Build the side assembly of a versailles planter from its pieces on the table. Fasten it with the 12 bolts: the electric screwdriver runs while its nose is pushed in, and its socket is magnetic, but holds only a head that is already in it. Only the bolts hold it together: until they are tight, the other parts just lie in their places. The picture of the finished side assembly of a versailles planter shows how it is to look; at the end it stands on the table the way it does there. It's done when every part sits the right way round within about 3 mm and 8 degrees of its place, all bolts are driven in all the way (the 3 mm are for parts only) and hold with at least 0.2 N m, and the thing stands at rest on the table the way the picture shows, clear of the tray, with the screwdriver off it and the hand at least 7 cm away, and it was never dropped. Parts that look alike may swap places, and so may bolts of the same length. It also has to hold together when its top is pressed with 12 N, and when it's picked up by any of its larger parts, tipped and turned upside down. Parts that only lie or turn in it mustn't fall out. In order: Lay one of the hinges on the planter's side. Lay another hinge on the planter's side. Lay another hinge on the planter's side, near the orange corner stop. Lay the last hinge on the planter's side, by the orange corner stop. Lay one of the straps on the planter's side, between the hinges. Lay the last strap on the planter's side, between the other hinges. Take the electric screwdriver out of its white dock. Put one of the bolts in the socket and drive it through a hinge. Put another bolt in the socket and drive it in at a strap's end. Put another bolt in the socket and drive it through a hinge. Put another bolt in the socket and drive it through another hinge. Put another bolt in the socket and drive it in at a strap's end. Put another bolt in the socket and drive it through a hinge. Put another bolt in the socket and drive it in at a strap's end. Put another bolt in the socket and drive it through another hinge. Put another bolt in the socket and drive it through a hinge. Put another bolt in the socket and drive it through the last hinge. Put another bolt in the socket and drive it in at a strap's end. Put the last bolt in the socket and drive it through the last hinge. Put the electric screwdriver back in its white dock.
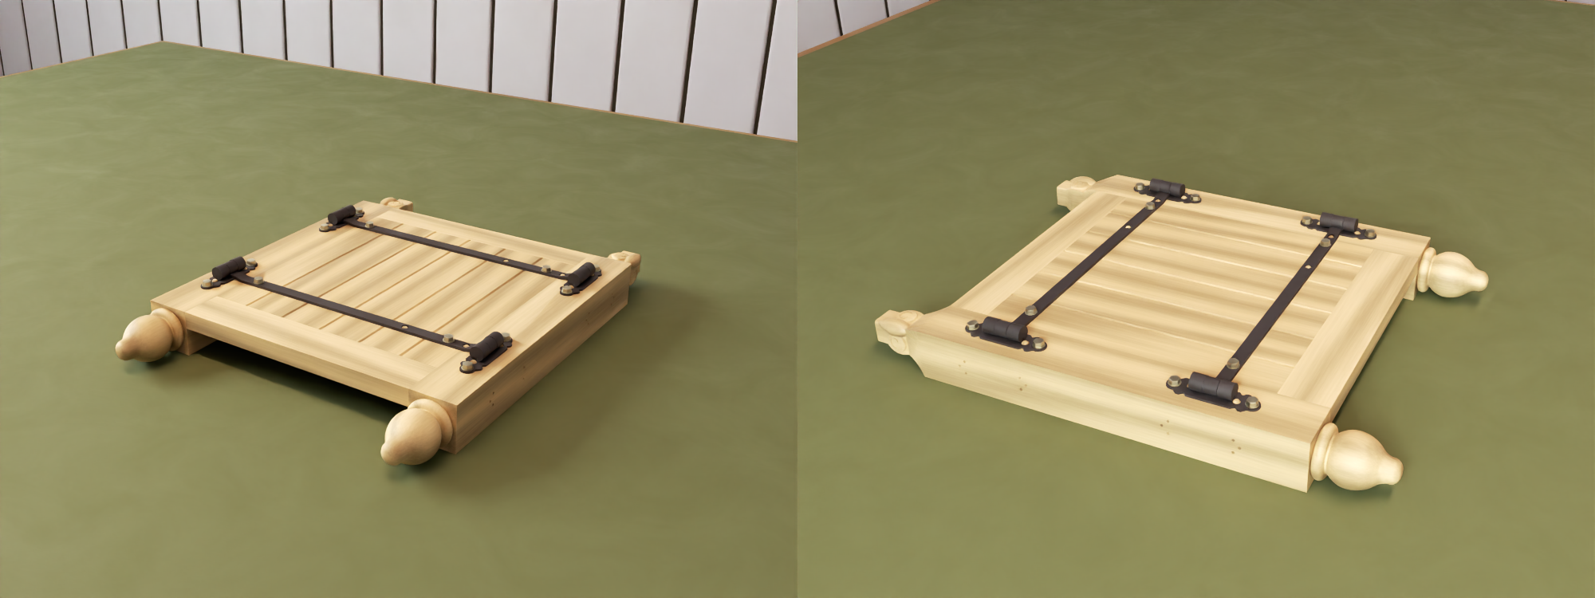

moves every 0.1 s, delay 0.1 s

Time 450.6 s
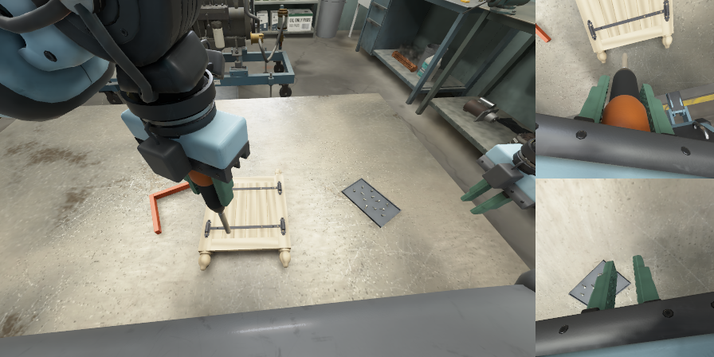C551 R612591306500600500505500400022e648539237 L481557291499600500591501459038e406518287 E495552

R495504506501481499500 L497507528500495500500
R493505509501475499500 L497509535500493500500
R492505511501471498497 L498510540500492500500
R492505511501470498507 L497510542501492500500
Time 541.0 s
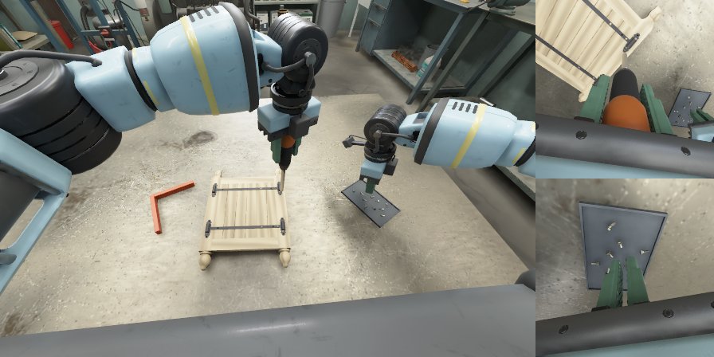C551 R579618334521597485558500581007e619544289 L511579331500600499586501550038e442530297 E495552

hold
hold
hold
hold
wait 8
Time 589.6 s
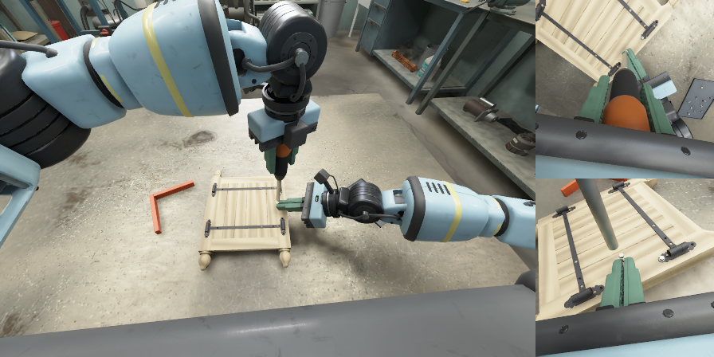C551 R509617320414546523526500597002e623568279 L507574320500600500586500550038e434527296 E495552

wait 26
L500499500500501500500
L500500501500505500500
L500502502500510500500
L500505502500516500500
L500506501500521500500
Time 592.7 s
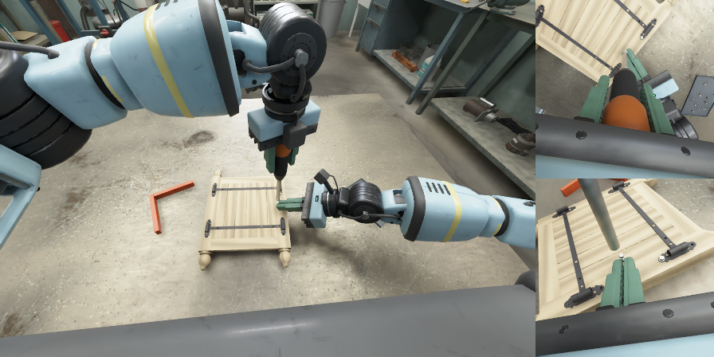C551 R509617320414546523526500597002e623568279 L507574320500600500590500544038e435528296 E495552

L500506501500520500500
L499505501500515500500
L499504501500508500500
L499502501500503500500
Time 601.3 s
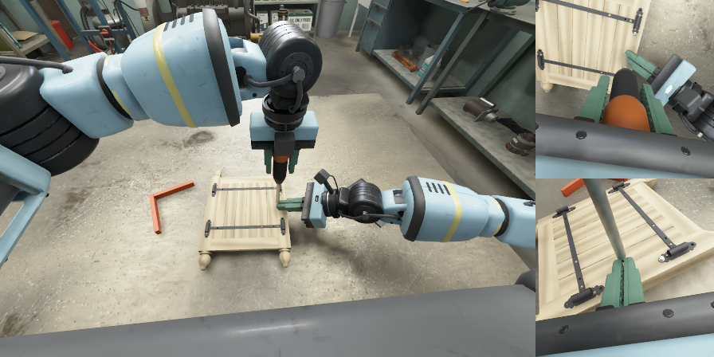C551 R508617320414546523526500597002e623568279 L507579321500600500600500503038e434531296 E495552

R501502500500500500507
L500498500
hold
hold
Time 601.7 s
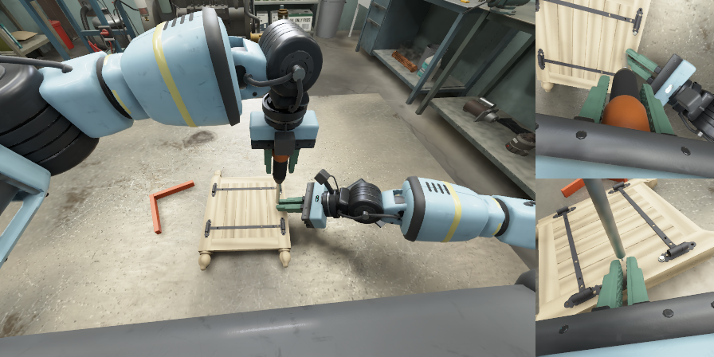C551 R509617320414546523526500597007e623568279 L507578321500600500600500503038e434531297 E495552

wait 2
L500498500
R502501499 L500496501
R505499498 L499492503
R511494497 L498491508
R521487495 L496494516
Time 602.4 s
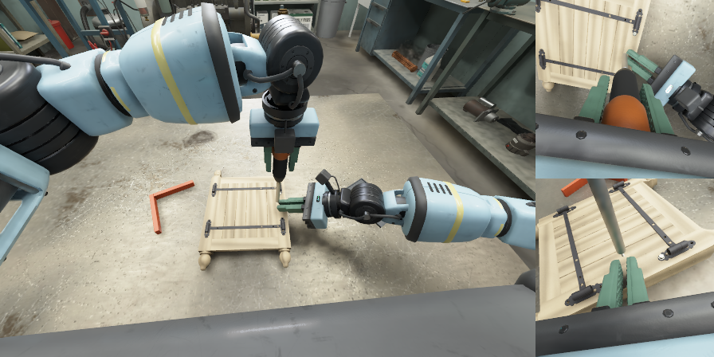C551 R510617320414546523526500597007e624567278 L507577321500600500600500503038e435530296 E495552

R528483494500500499500 L495499523
R529482495503499497500e521479482 L494503526
R528486498507497493500 L494505524
R526493503512494488500 L495504518
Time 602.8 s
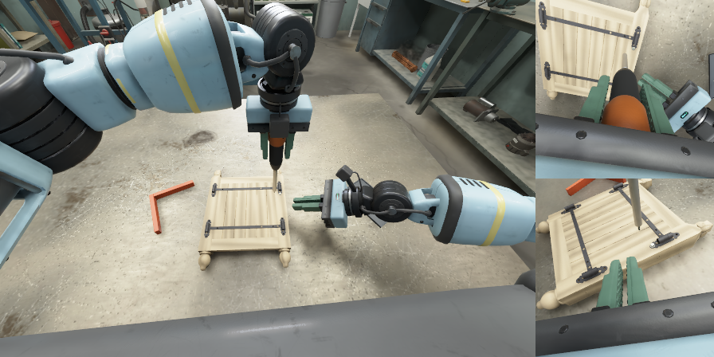C551 R521610317415547524526498597007e632559272 L505576330500600500600500503038e436530296 E495552

R524498507516492483500 L497502510
R523502510518490481500 L499501504
R522504512519489479500
R522504513518488478500
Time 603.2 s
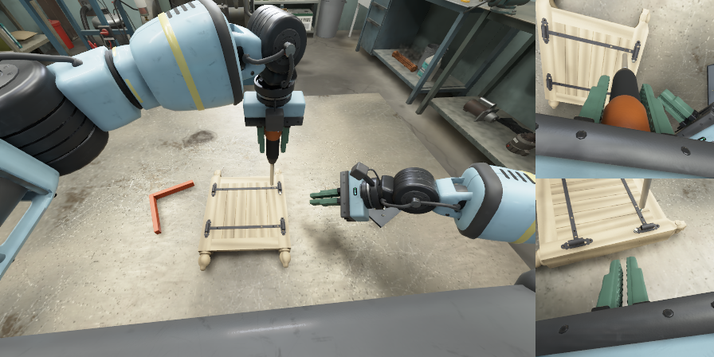C551 R532609320425560527511471595007e636553267 L504577335500600500600500503038e437531297 E495552

R521504513517486478500
R522505512515485478500e498490505
R522505512514485478500
R522504512513484478500
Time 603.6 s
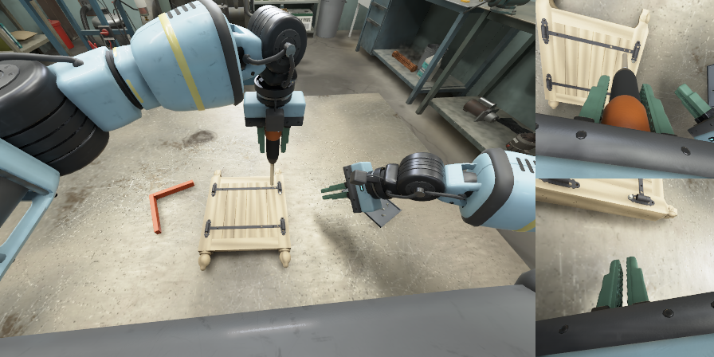C551 R542610326442575531478449583007e636549268 L504577335500600500600500503038e437530297 E495552

R522505511512483477500
R523503511511483477500
R523503512509482477500
R523503512508481477500e494491510
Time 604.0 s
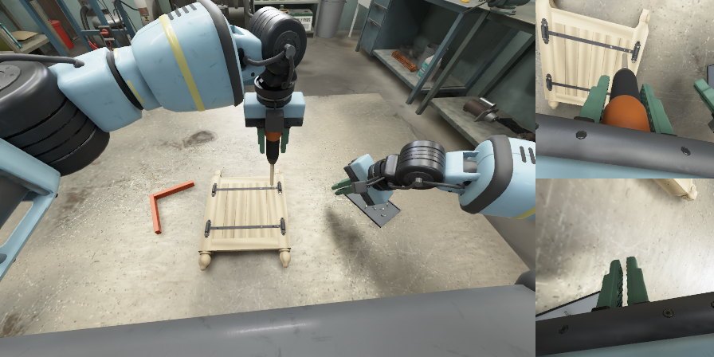C551 R552612331461586534441449563007e635547271 L504578335500600500600500503038e437531297 E495552

R523503512507481477500
R523503513505481477500
R522503512503481477500 L500498500
R521502512502481478500
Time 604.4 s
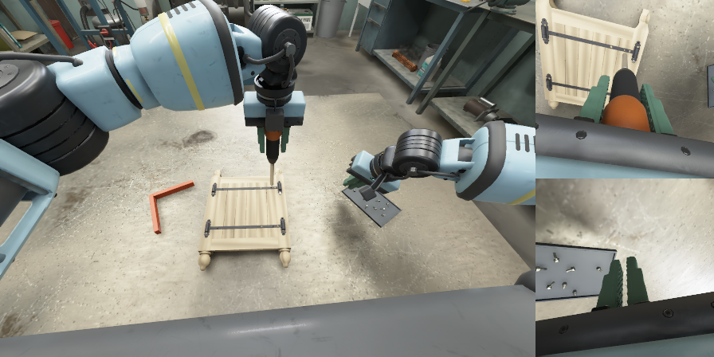C551 R562613337483592535412470536007e632543275 L504577335500600500600500503038e437530296 E495552

R518503511501483480500
R513506508500488486500
R509508504499493491500
R504507502500497496500
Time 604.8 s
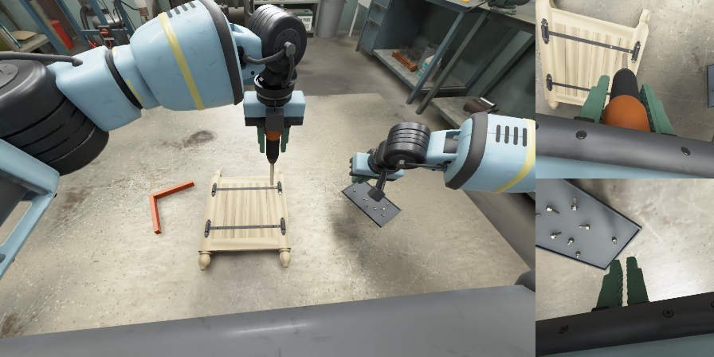C551 R569615342501594534401496512007e629542279 L504577335500600500600500503038e437530297 E495552

R502505501
hold
R500501499
hold
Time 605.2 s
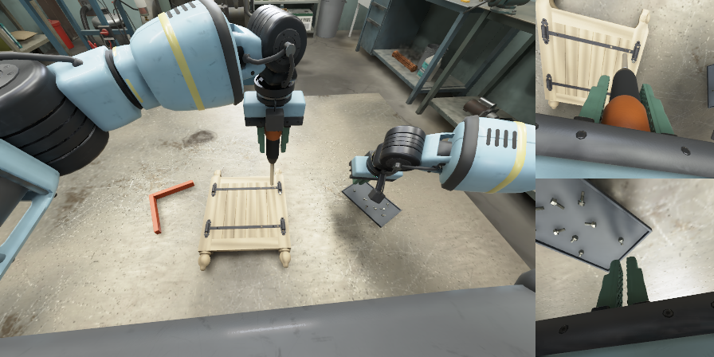C551 R571617342503594534400500510007e628542280 L504577335500600500600500503038e437530296 E495552

hold
hold
hold
hold
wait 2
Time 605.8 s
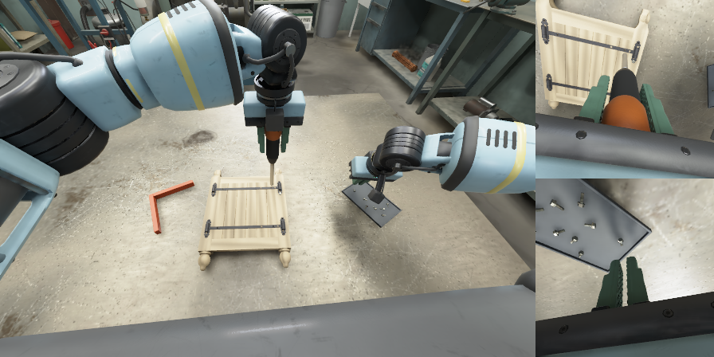C551 R571617342503594534400500510007e628543280 L504577335500600500600500503038e437530297 E495552

hold
hold
hold
hold
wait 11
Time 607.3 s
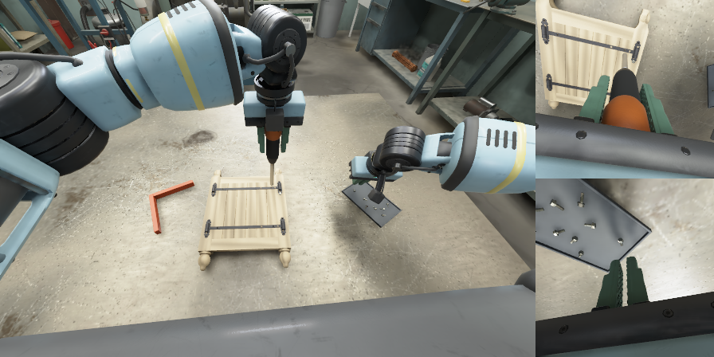C551 R571617342503594534400500510007e628542280 L504577335500600500600500503038e437530297 E495552

hold
hold
hold
hold
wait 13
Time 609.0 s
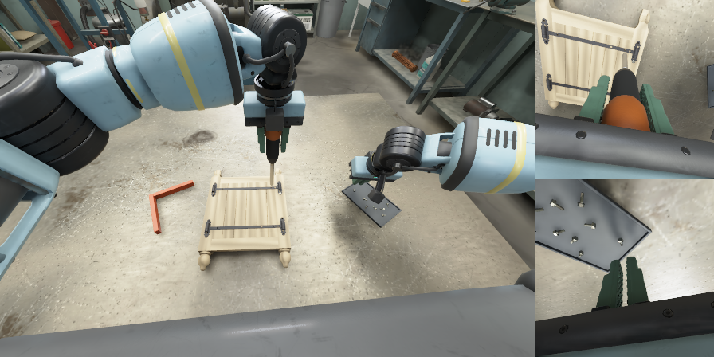C551 R571617342503594534400500510007e628542280 L504577335500600500600500503038e437530297 E495552

hold
hold
hold
hold
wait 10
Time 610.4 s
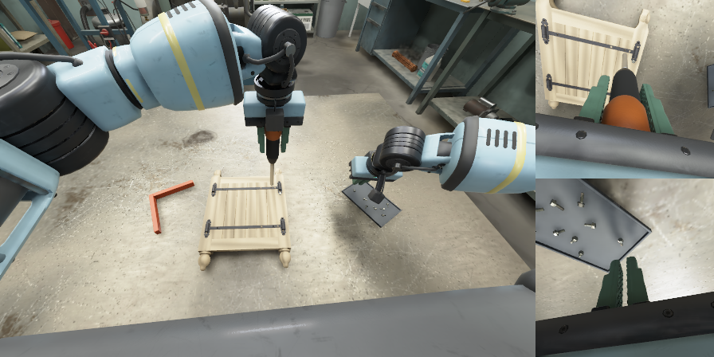C551 R571617342503594534400500510007e628542280 L504577335500600500600500503038e437530297 E495552

hold
hold
hold
hold
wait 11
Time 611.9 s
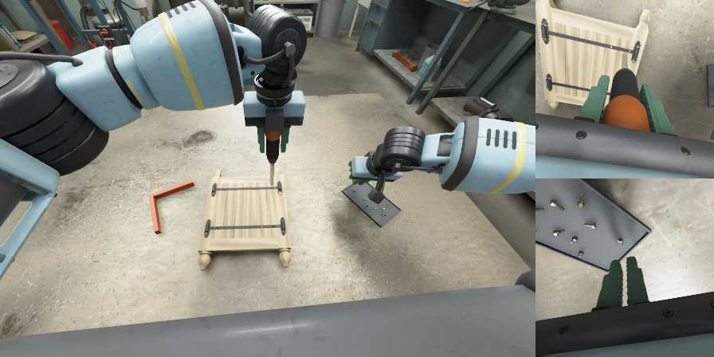C551 R571617342503594534400500510007e628542280 L504577335500600500600500503038e437530297 E495552

hold
hold
hold
hold
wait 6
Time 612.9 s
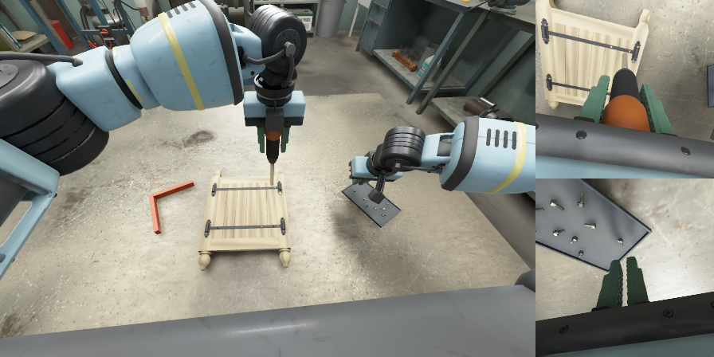C551 R571617342503594534400500510007e628542280 L504577335500600500600500503038e437530297 E495552

hold
hold
hold
hold
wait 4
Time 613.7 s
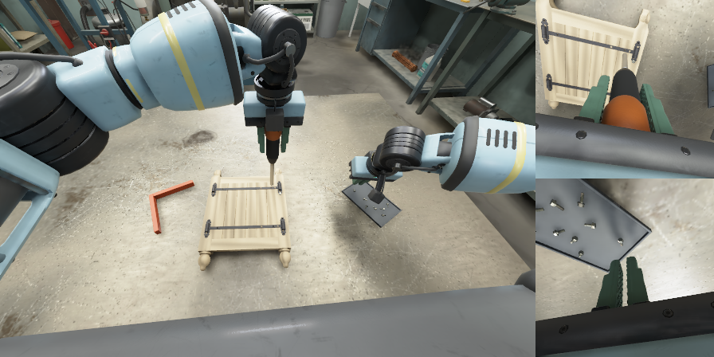C551 R571617342503594534400500510007e628542280 L504577335500600500600500503038e437530297 E495552

hold
hold
hold
hold
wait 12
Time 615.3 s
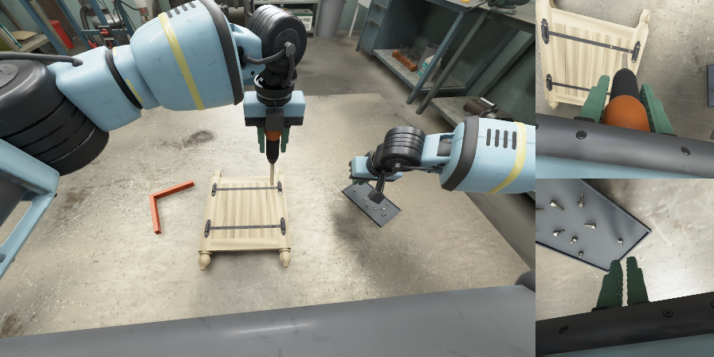C551 R571617342503594534400500510007e628542280 L504577335500600500600500503038e437530297 E495552

hold
hold
hold
hold
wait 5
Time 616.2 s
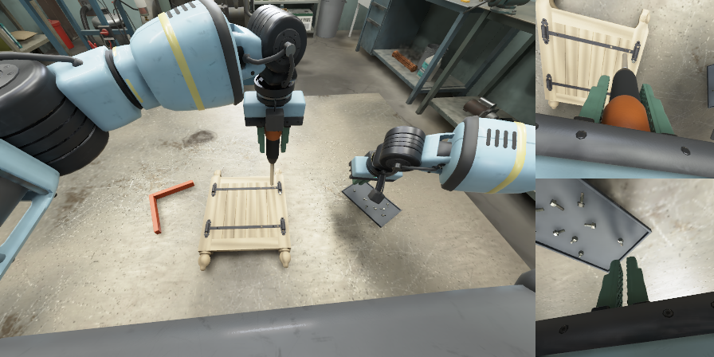C551 R571617342503594534400500510007e628542280 L504577335500600500600500503038e437530297 E495552

hold
hold
hold
hold
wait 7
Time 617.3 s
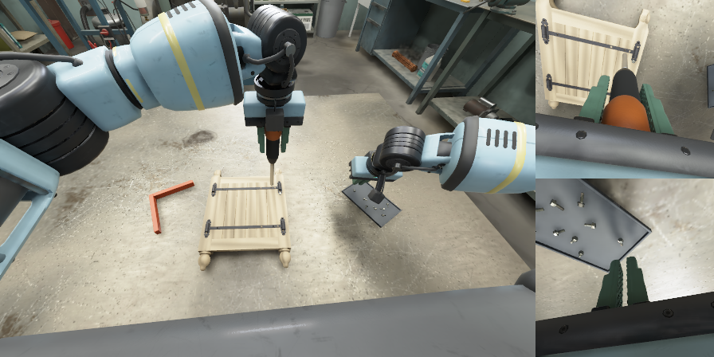C551 R571617342503594534400500510007e628542280 L504577335500600500600500503038e437530297 E495552

hold
hold
hold
hold
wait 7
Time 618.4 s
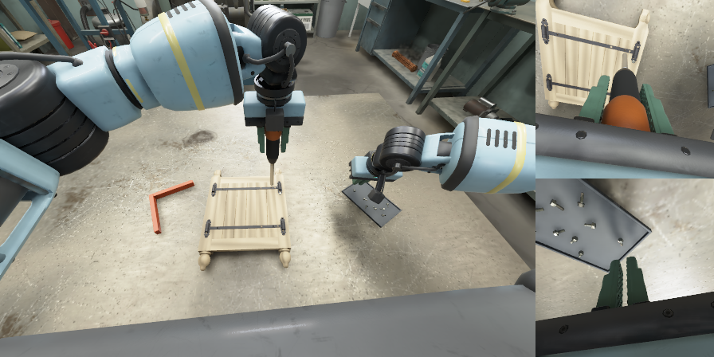C551 R571617342503594534400500510007e628542280 L504577335500600500600500503038e437530297 E495552

hold
hold
hold
hold
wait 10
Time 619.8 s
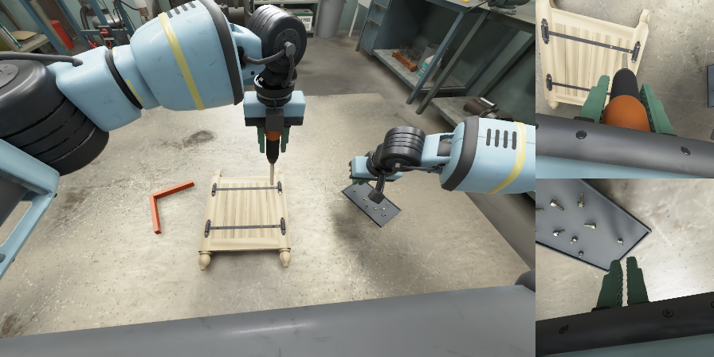C551 R571617342503594534400500510007e628542280 L504577335500600500600500503038e437530297 E495552

hold
hold
hold
hold
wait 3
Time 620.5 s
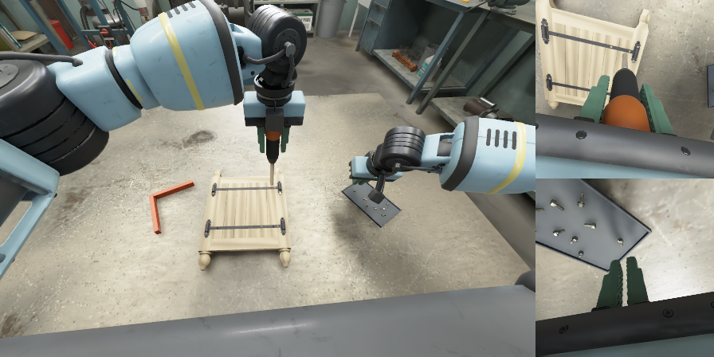C551 R571617342503594534400500510007e628542280 L504577335500600500600500503038e437530297 E495552

hold
hold
hold
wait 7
R500504500500501500500 L500502501
